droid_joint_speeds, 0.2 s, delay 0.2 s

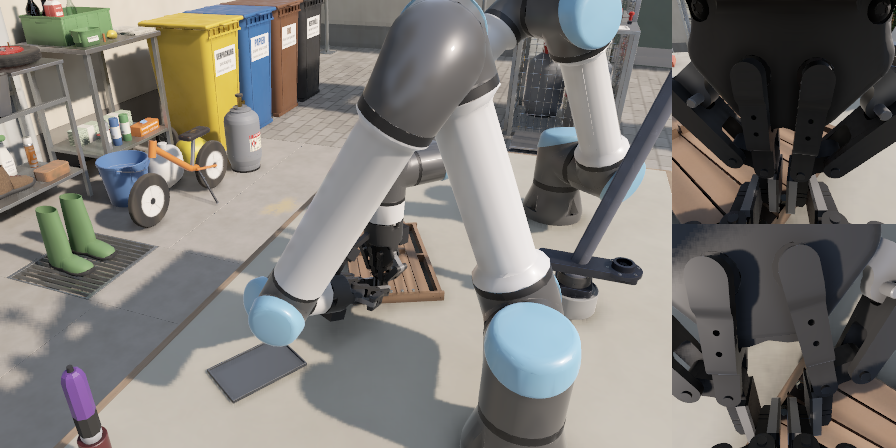R joints 49 28 101 130 91 -8, 359 129 812, 2 1 -100, 84 -54 1, 5. L joints -9 21 130 94 40 25, 368 146 808, -42 -84 -34, -89 45 0, 32. Camera 72 1046 1454, 34 -82 -47, -93 -38 -2

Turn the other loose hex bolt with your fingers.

[0.00, 0.00, 0.00, 0.00, 0.00, 0.00, 1.00, 0.00, 0.00, 0.00, 0.00, 0.00, 0.00, 1.00]
